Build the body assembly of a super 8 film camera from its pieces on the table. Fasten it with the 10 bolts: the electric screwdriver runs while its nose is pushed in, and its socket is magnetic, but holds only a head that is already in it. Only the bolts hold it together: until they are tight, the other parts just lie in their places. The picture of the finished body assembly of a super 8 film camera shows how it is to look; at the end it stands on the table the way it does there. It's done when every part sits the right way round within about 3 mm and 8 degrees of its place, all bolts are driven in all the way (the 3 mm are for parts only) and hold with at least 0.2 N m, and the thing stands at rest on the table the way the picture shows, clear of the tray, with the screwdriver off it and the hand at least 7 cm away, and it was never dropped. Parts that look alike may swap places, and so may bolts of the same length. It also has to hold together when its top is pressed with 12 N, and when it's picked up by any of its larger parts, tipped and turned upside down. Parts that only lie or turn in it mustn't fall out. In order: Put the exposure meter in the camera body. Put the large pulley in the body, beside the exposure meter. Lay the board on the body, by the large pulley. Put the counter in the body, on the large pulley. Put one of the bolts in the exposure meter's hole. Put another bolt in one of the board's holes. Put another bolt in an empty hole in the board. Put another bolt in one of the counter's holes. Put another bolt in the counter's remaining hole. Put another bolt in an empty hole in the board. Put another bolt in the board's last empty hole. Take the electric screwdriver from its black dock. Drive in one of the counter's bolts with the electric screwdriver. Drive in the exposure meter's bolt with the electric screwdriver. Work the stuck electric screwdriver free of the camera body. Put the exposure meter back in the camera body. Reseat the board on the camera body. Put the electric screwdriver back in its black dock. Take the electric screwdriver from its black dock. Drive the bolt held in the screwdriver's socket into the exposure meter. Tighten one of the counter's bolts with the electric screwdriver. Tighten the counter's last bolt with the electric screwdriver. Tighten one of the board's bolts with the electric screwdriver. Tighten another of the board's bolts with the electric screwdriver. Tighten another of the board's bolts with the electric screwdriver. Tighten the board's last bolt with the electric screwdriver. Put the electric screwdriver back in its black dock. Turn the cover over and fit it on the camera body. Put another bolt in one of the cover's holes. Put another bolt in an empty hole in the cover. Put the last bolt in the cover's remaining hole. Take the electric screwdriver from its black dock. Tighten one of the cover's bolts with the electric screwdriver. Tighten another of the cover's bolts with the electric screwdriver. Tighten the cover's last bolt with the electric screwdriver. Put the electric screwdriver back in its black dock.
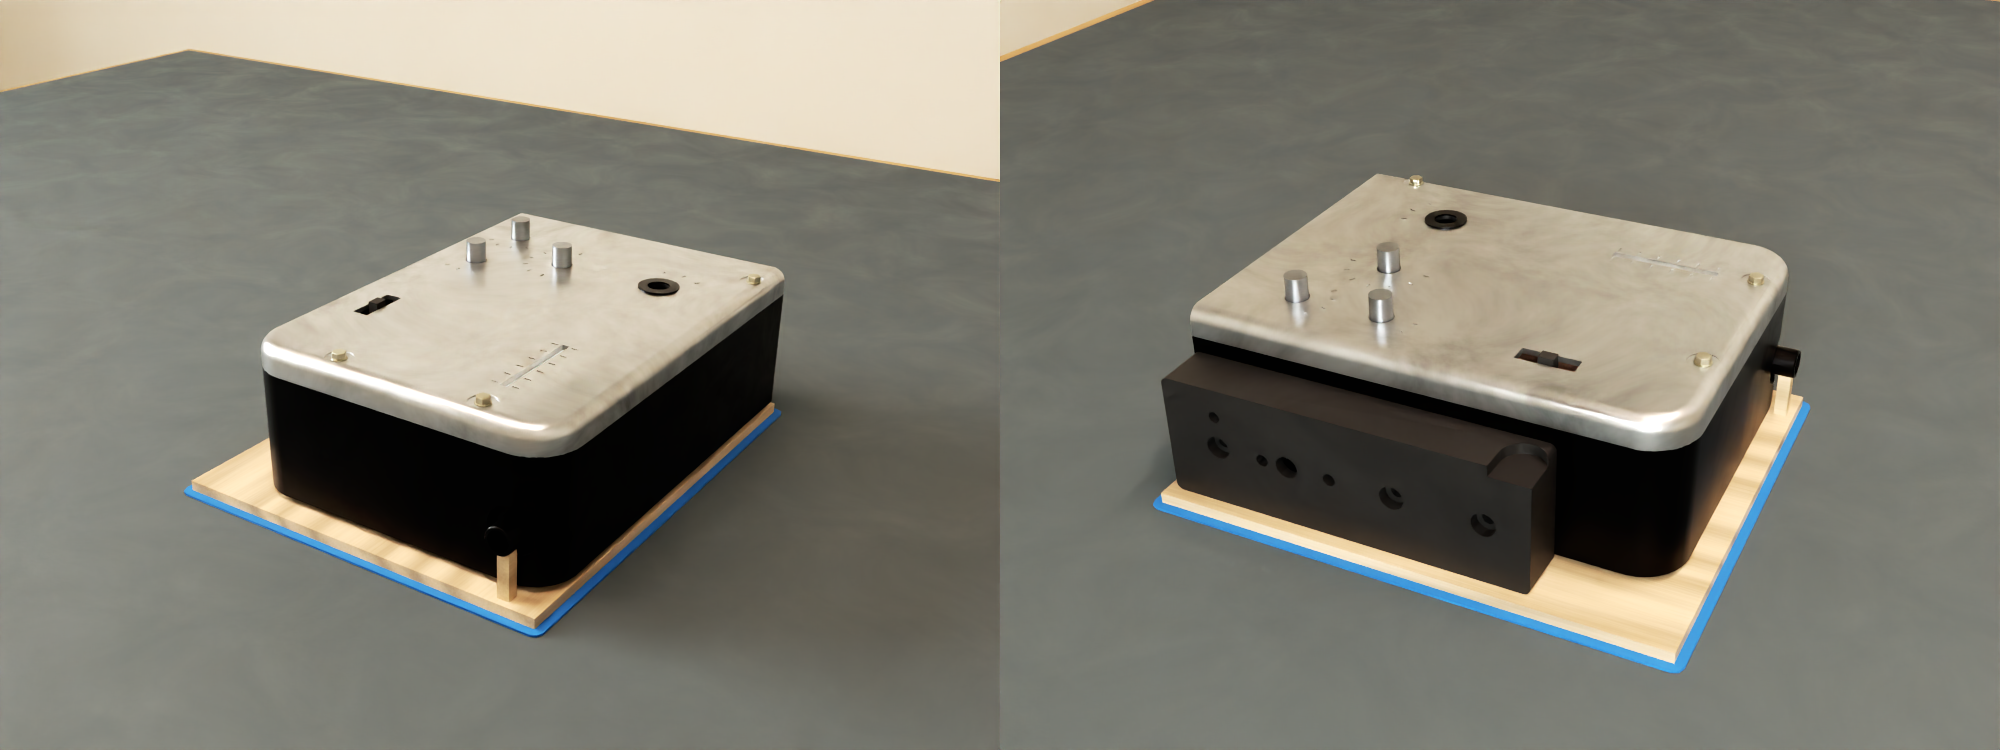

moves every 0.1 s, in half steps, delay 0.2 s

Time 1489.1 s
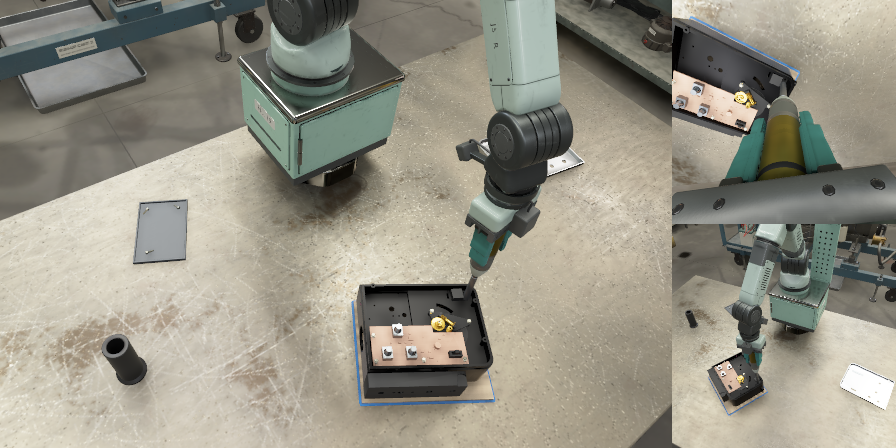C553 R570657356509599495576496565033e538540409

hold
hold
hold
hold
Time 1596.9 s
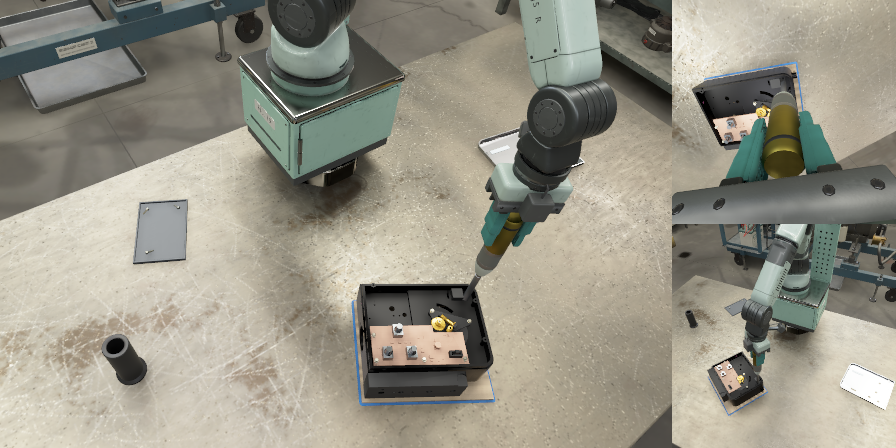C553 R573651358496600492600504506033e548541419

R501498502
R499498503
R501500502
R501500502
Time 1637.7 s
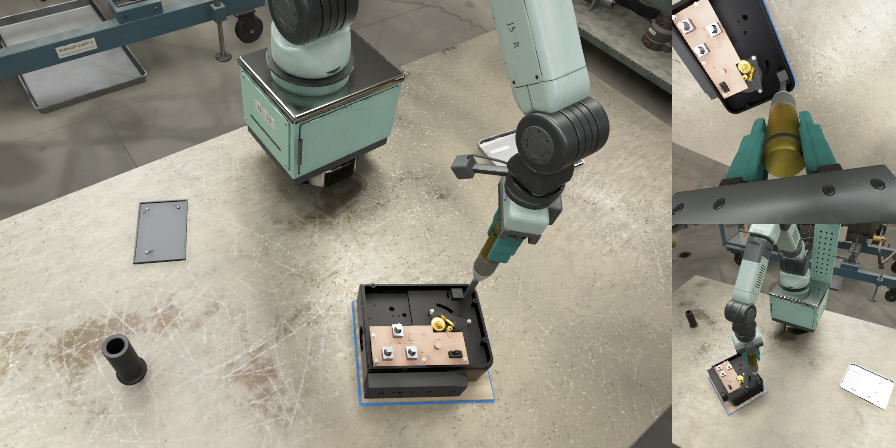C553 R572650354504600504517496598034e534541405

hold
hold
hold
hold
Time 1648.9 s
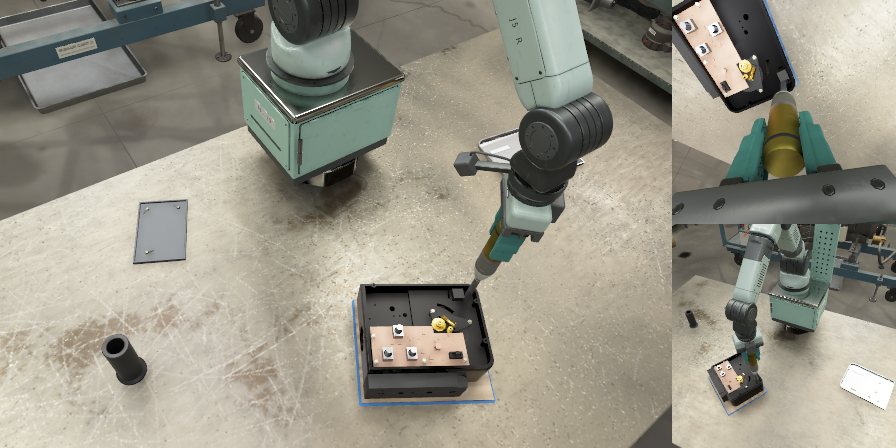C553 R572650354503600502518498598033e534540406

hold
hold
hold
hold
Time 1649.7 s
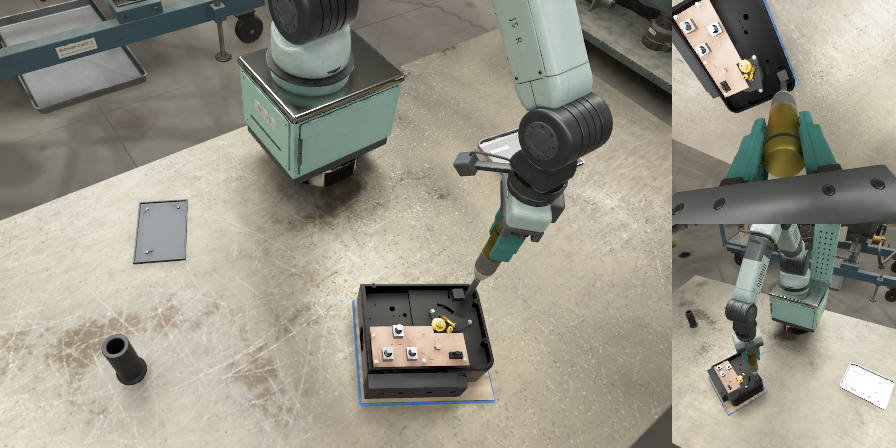C553 R572650354503600502518498598033e534540406

hold
hold
hold
hold
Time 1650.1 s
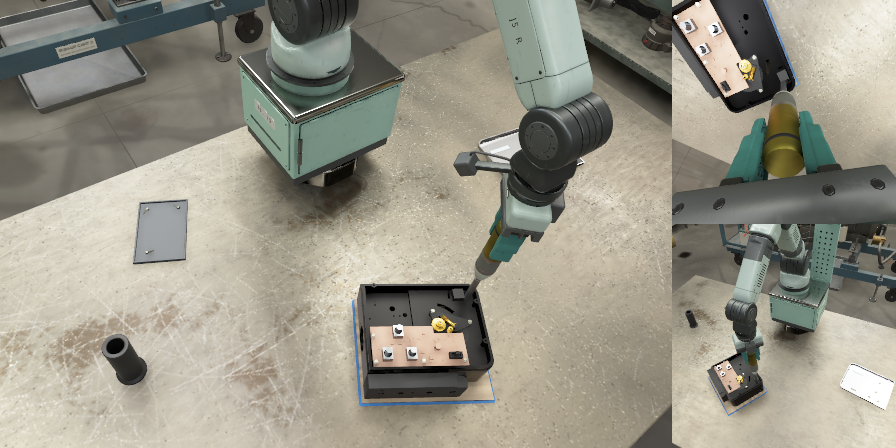C553 R572650354503600502518498598033e534540406

hold
hold
hold
hold
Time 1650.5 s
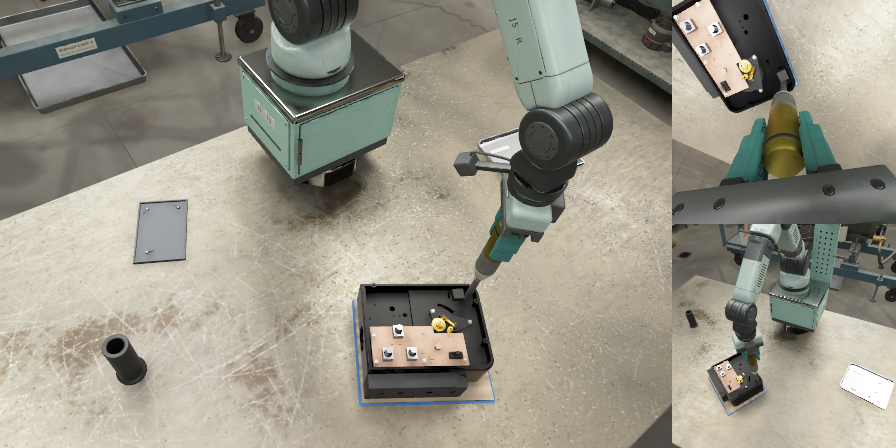C553 R572650354503600502518498598033e534540406

hold
hold
hold
hold
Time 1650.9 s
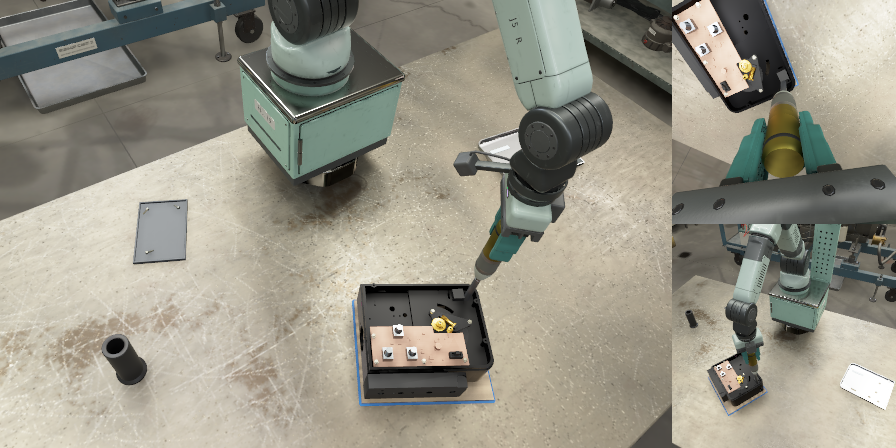C553 R572650354503600502518498598033e534540406

hold
hold
hold
hold
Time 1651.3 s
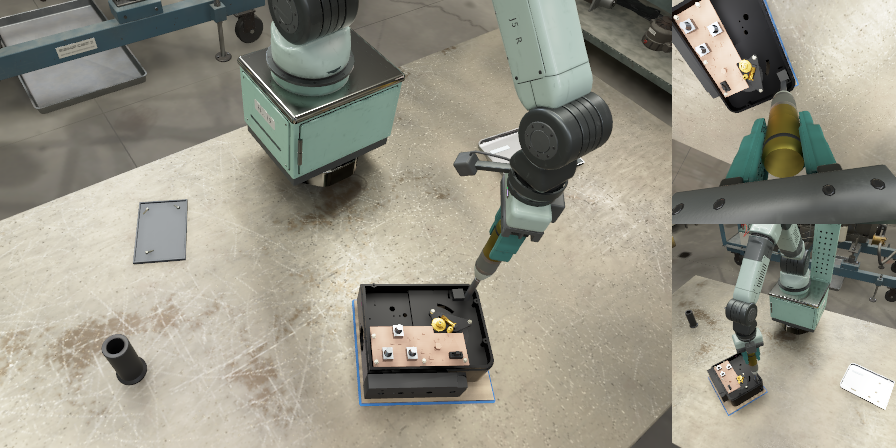C553 R572650354503600502518498598033e534540406

hold
hold
hold
hold
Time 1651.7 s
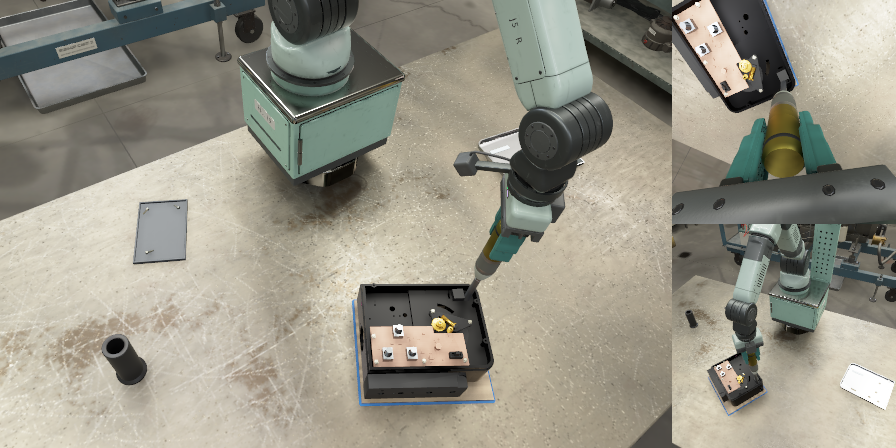C553 R572650354503600502518498598033e534540406

hold
hold
hold
hold
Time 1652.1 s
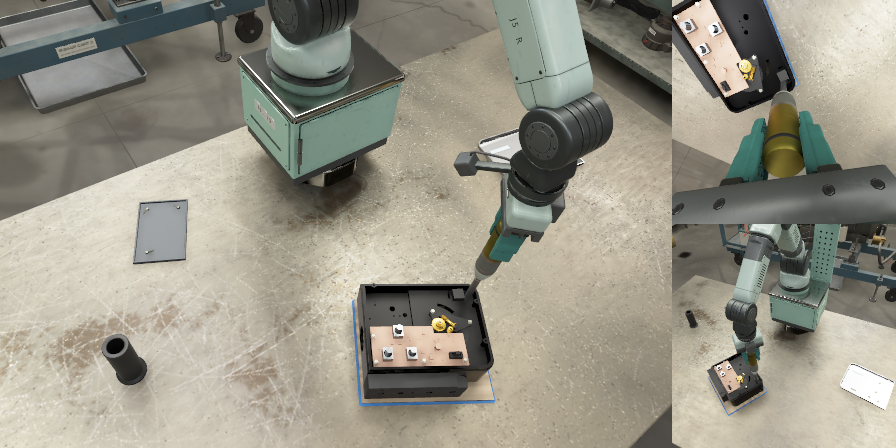C553 R572650354503600502518498598033e534540406

hold
hold
hold
hold
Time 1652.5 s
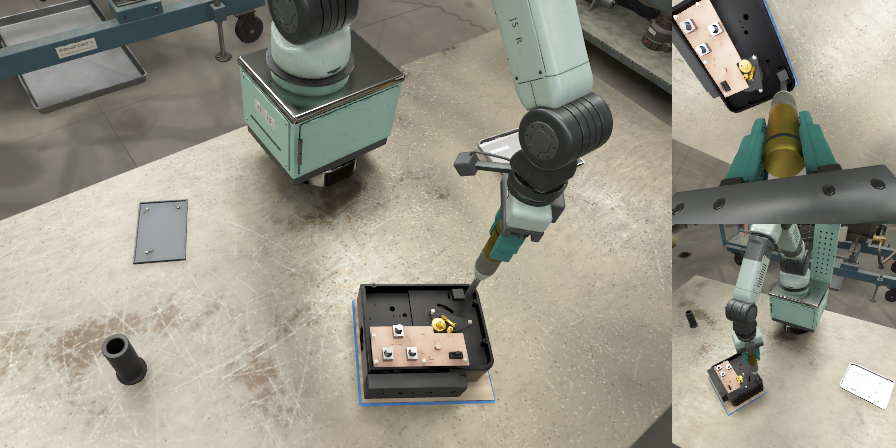C553 R572650354503600502518498598033e534540406

hold
hold
hold
hold
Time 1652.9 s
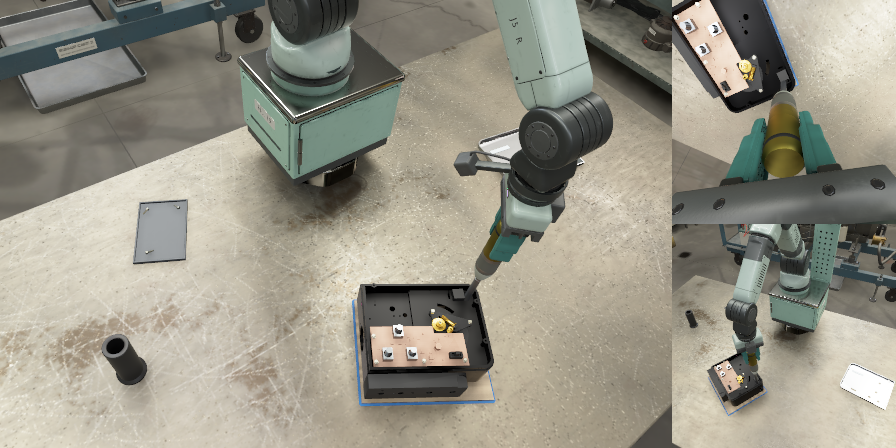C553 R572650354503600502518498598033e534540406

hold
hold
R497508499
hold
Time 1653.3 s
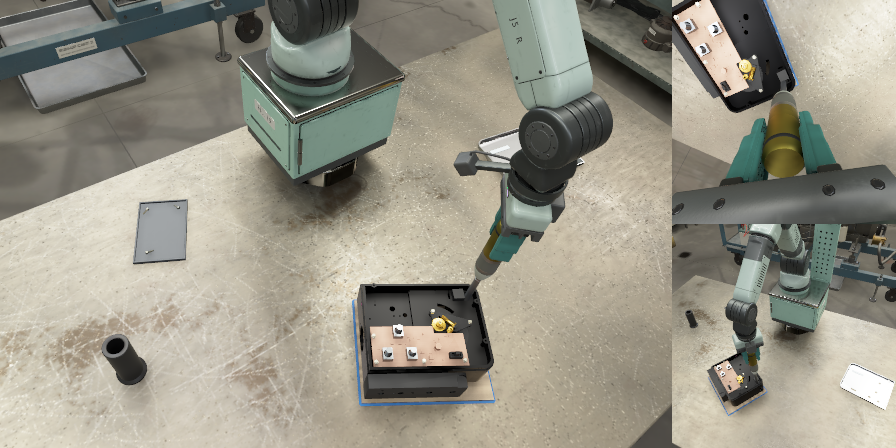C553 R572650354503600502518498598033e534540406

R498510501
R500510500506500499500
R498508501
hold
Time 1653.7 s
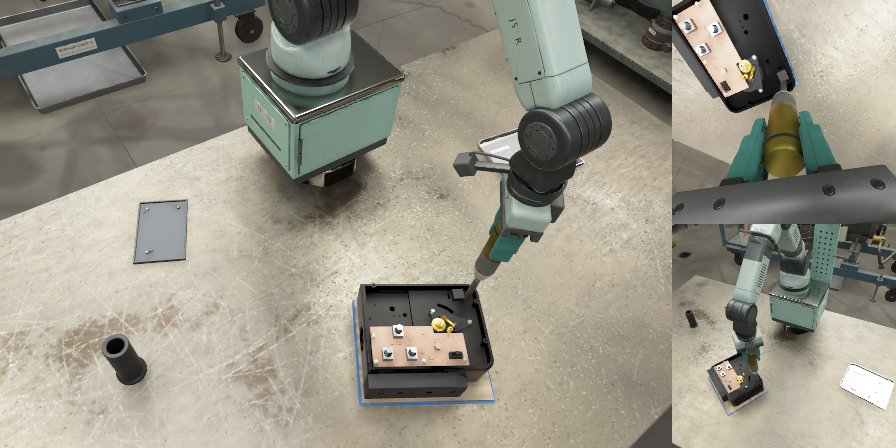C553 R572650354503600502518498598033e534540406

hold
hold
hold
hold
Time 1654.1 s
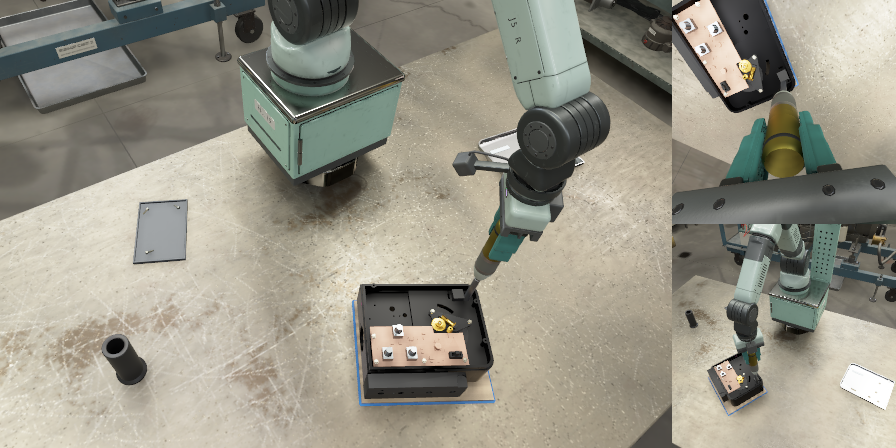C553 R572650355503600501517498598033e534540406

hold
hold
hold
hold
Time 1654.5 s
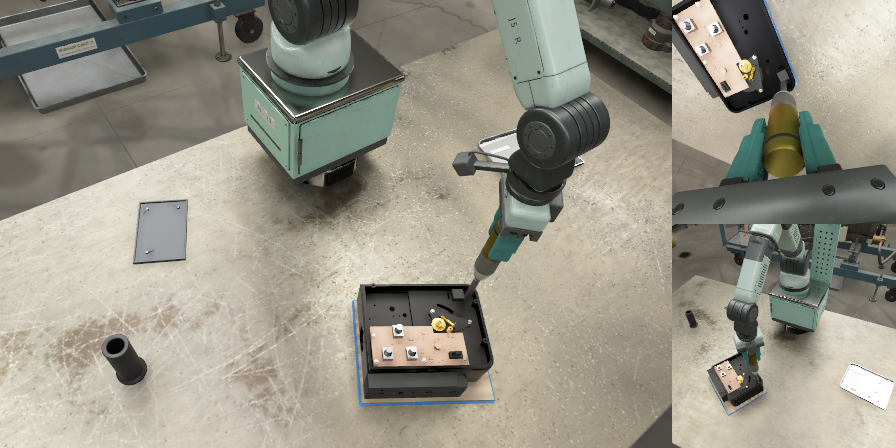C553 R572650355503600501517498598033e534540406

hold
R500506500504500500500
R499504503503500501500
R499504503503502501500
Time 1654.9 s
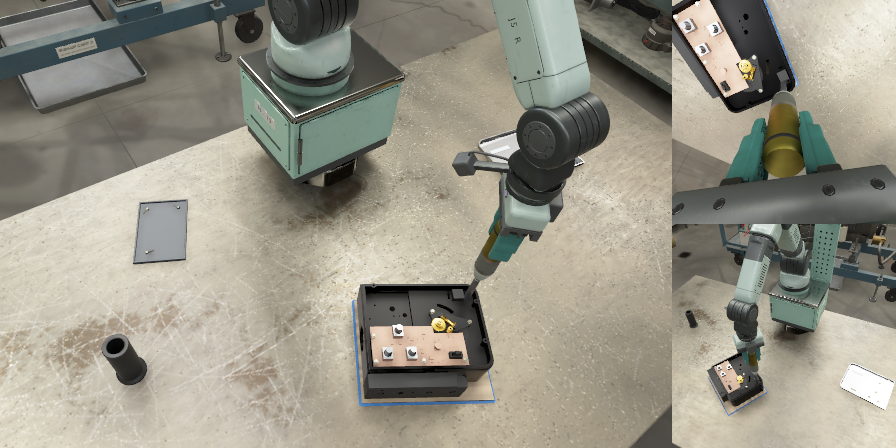C553 R572650355503600501517498598033e534540406

R498504501503502501500
hold
hold
hold
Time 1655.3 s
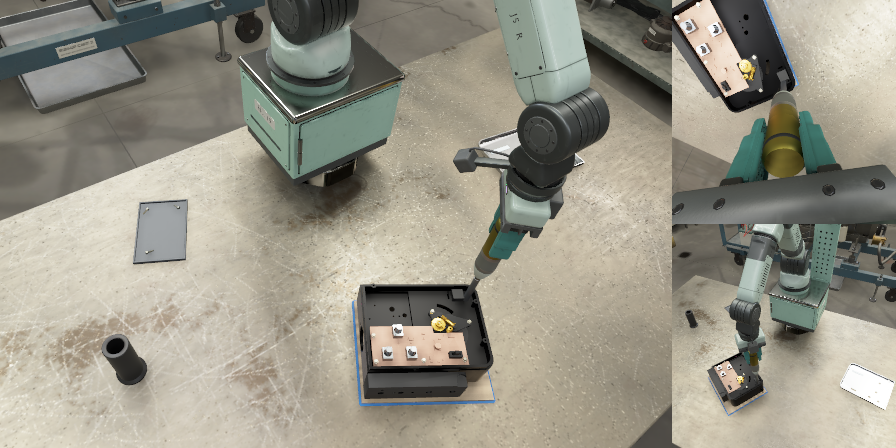C553 R572650356503600499518500598033e535539407

hold
hold
hold
hold
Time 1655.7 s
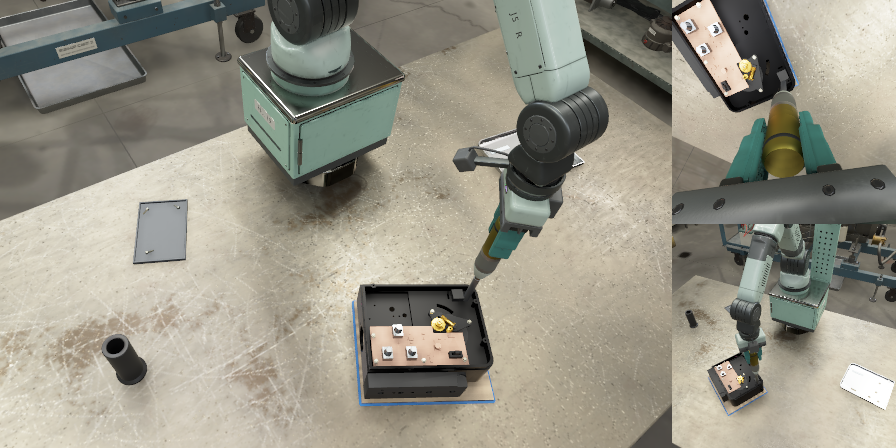C553 R572650356503600499518501598033e535539408

hold
hold
R499502498
R498502501502500499500
